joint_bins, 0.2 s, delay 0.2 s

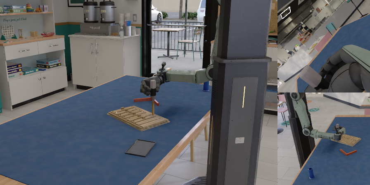R joints -52 1 85 80 -94 -8, 78 407 168, -98 -8 -17, -8 100 -5, 23, tips 18 35 148, 30 76 150, 8 78 149, -14 52 67. Torso joints 706. Base. Camera -1552 682 637, 95 -12 -28, -12 -99 -1

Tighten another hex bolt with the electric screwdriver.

128 128 127 128 128 127 17 128 128 128 128 128 128 128 128 128 128 128 128 128 128 128 128
